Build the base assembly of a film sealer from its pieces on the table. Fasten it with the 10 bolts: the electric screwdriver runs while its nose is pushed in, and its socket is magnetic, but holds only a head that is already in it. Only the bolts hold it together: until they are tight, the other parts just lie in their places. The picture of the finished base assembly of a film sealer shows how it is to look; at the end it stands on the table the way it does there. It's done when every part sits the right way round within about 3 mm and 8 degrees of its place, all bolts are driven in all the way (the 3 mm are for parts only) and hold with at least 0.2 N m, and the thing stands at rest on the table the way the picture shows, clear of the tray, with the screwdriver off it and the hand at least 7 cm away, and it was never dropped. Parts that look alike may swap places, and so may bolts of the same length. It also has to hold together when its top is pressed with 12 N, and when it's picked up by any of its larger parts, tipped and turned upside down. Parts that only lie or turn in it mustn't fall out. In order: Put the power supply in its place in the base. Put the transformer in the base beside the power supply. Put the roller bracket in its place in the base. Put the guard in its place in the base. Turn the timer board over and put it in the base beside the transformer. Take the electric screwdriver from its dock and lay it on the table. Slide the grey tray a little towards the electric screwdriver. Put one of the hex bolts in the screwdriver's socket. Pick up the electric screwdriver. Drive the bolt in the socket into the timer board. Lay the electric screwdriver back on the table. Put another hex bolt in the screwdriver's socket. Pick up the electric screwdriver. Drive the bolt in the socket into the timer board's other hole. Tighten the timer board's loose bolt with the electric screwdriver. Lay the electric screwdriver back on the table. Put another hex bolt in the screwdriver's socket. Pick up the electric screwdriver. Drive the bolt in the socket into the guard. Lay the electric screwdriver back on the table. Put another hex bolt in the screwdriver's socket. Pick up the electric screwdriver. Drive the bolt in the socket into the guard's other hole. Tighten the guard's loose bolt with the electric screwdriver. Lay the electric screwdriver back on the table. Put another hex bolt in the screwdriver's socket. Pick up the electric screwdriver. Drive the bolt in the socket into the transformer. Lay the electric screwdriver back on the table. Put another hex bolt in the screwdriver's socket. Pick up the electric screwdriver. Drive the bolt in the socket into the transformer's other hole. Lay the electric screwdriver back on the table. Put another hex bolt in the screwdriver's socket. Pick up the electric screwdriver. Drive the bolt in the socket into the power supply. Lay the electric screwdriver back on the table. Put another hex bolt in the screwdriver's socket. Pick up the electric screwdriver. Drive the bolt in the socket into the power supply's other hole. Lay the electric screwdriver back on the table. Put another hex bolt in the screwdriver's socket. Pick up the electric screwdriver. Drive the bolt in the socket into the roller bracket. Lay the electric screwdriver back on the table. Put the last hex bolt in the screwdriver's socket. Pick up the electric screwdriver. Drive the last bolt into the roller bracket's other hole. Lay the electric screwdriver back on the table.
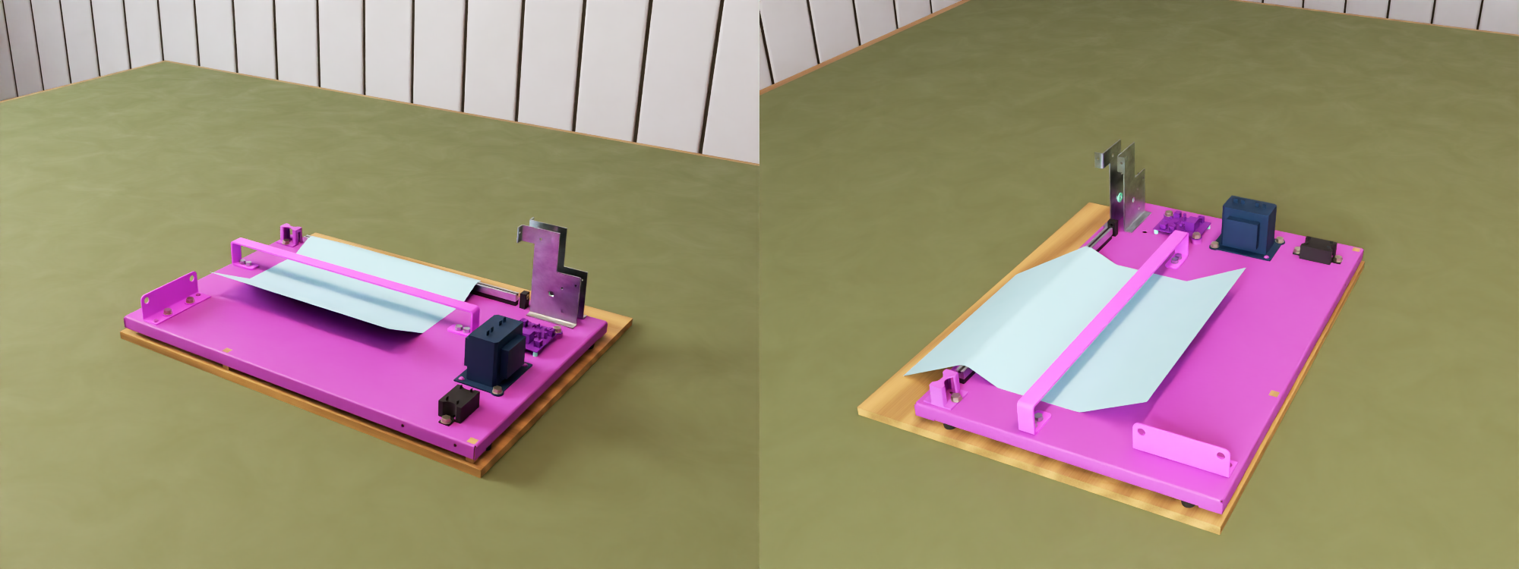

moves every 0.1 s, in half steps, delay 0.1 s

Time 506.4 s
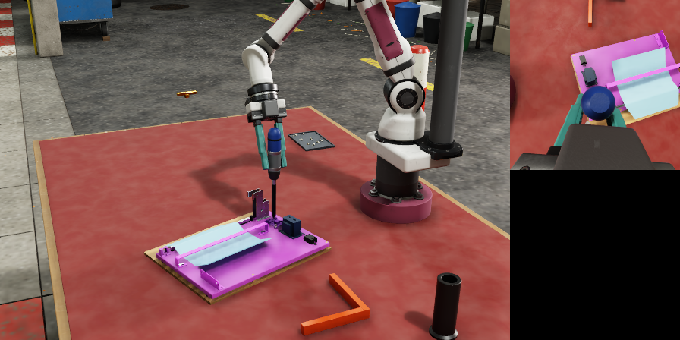C523 R509636580513588455405498469030

hold
R502502502
R500502502
R498504502
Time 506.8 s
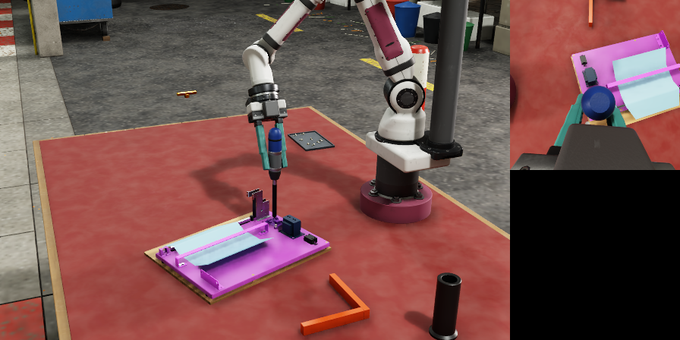C523 R510636580513588455405498469030

R498502502
R496502499
hold
hold
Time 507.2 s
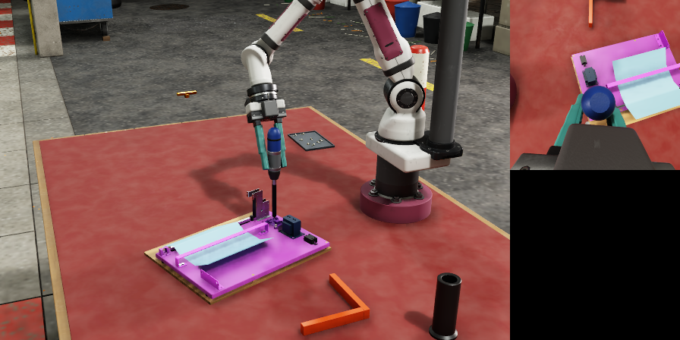C523 R509636580515588455405500469030

hold
R496502499
hold
R498502500
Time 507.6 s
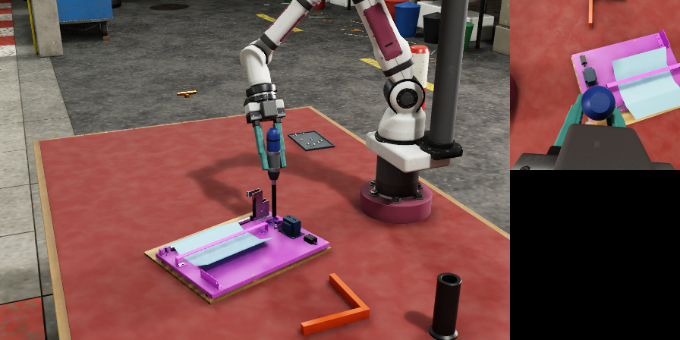C523 R509636580515588456405500469030

R500502500
R502502500
hold
R502502502
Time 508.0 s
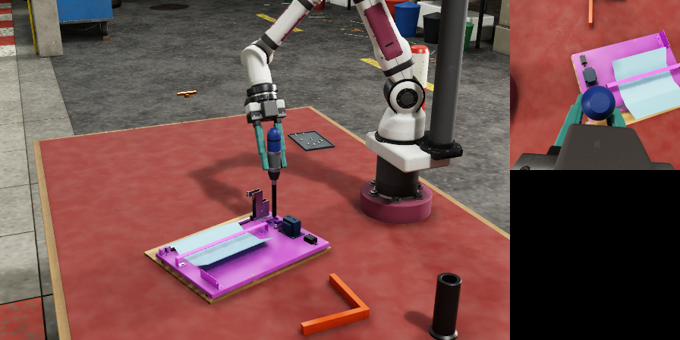C523 R509636580514588455405499469030

hold
hold
hold
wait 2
R500502502
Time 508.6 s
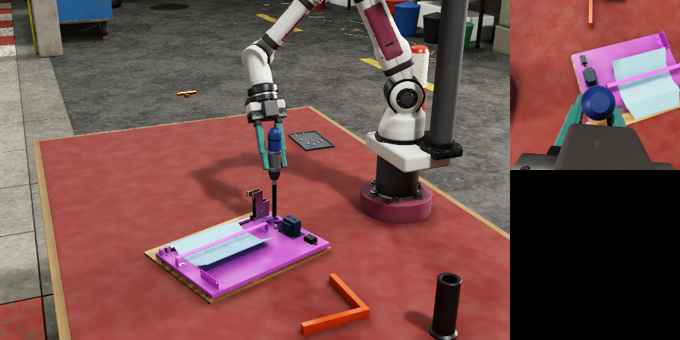C523 R509636580514588455405499469030

hold
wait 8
R500506502
hold
hold
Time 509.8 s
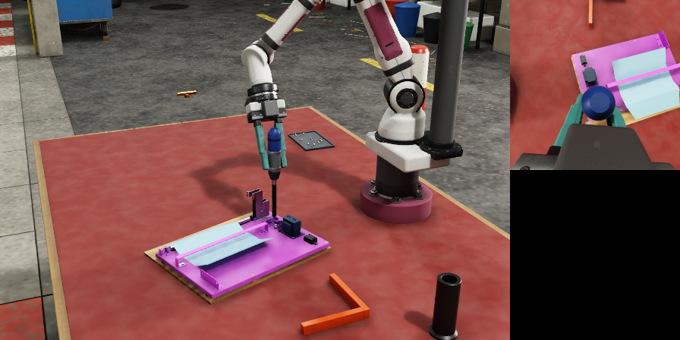C523 R509636580514588455405499469030

R500506500
hold
hold
hold
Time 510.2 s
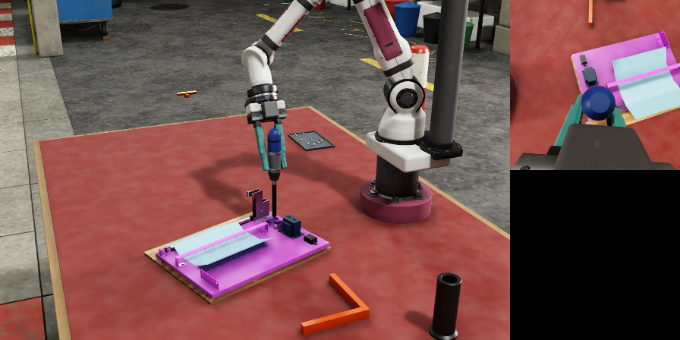C523 R509637580514588455405499469030

R500506502
hold
hold
hold
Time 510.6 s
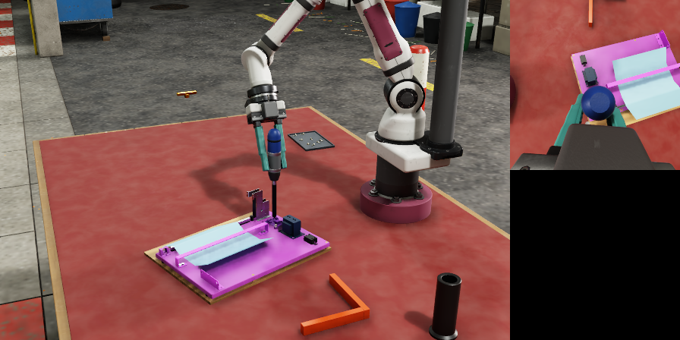C523 R509637580514588455405499469030

hold
R500506500
hold
R500506502
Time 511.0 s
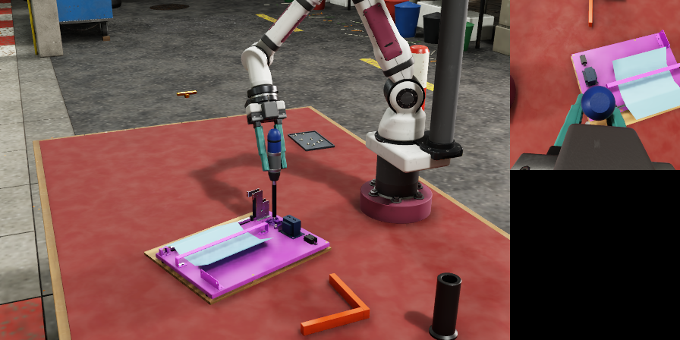C523 R509637580514588455405499469030

R500506502
hold
hold
R500506500
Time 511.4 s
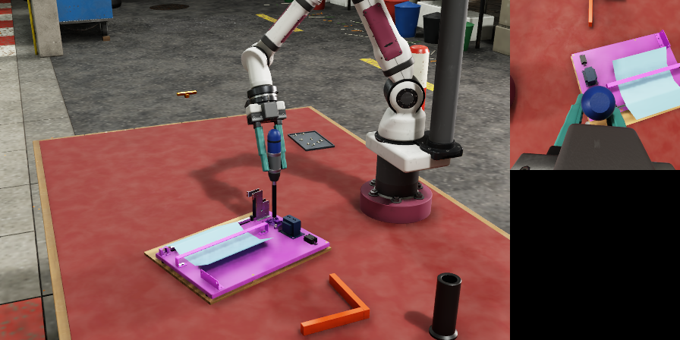C523 R509637580514588455405499469030

hold
R500506502
R500506502
hold
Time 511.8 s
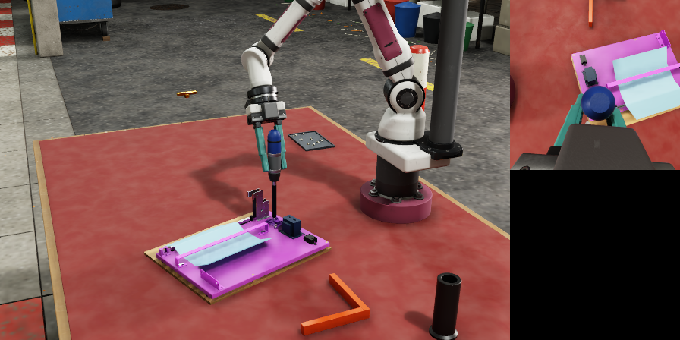C523 R509637580514588455405499469030

hold
R500506500
hold
hold
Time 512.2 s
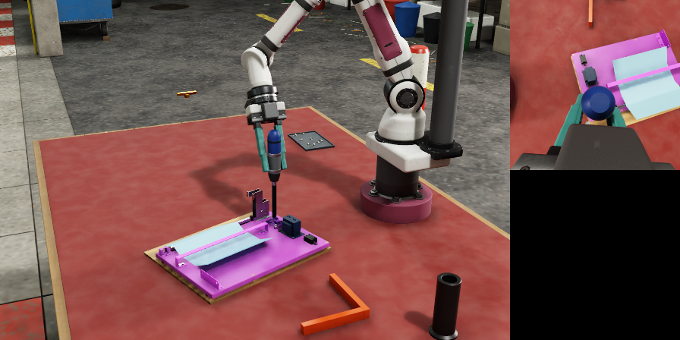C523 R509637580514588455405499469030

R500506502
hold
hold
hold
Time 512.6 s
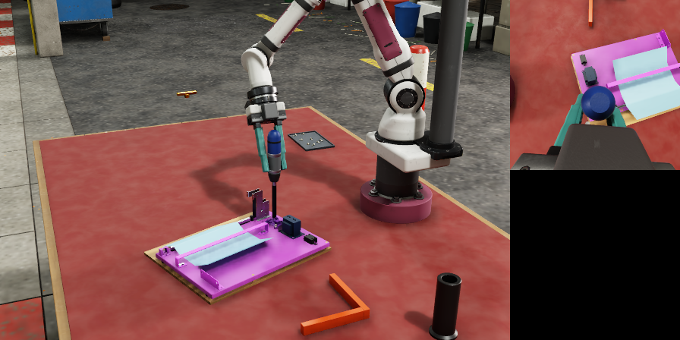C523 R509638580514588455405499469030

hold
R500508500
hold
hold
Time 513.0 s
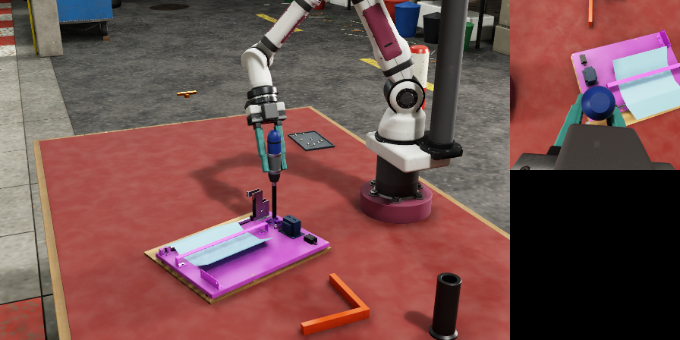C523 R509638580514588455405499469030

R500504502
R500506502
hold
hold
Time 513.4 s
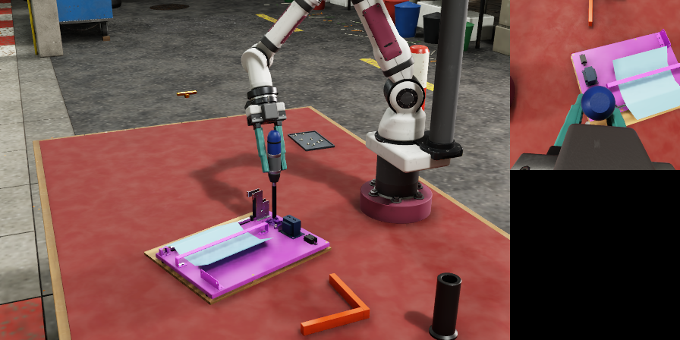C523 R509638580514588455405499469030

hold
hold
hold
hold
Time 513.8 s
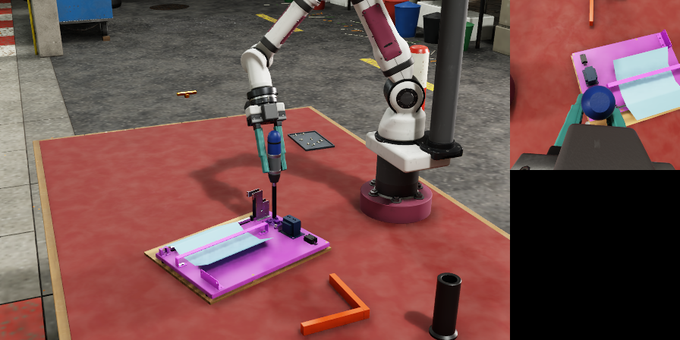C523 R509638580514588455405499468030

hold
hold
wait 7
R500502502502498502500
R502500502502496502500
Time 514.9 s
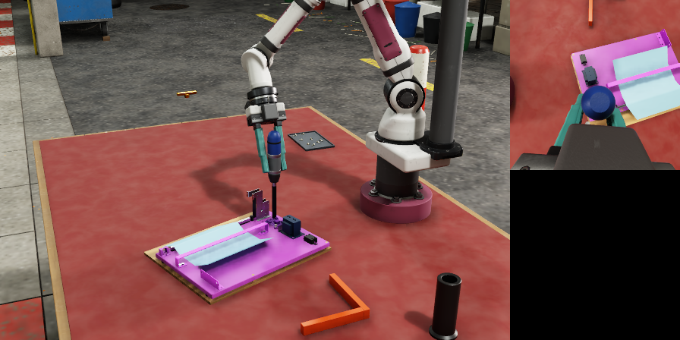C523 R509638580514588455405499468030

R500498500502494500500
R500496500502492500500
R500496500
hold
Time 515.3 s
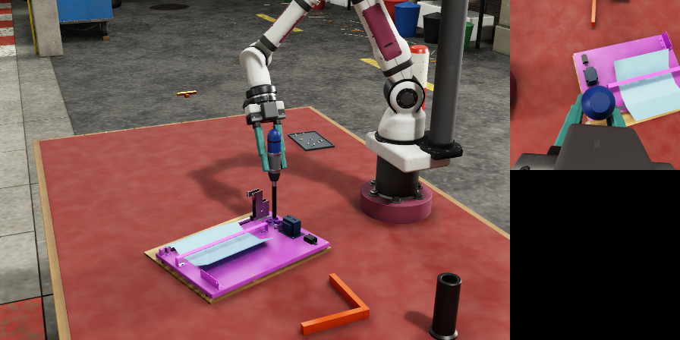C523 R510637580516588456407499464030

R500496500
R500492500
R500488502
R500490502
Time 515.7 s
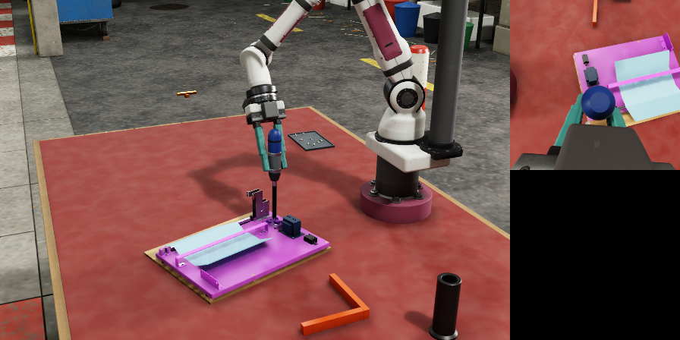C523 R510636580516588456407498464030

R500494500
hold
hold
hold
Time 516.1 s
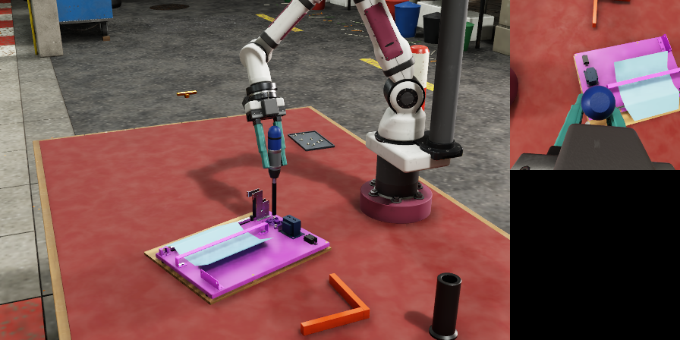C523 R510635580516588456407499464030

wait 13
R500498502
R500496502
R500490500
R500482500
R499478496500502500500
R500474488500508500500
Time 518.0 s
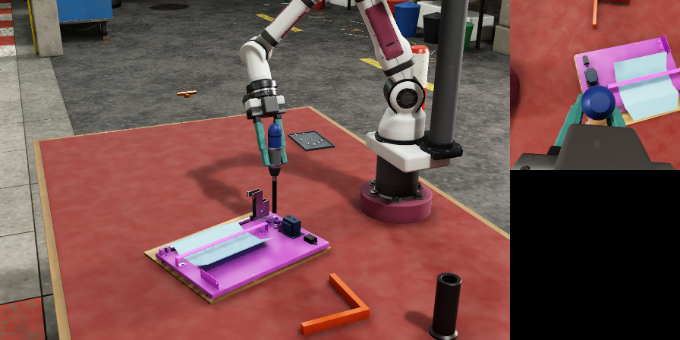C523 R510633580515589456407498464030

R501474478500516500500
R502476470500522500500
R503486466500524498500
R501498464498524498500
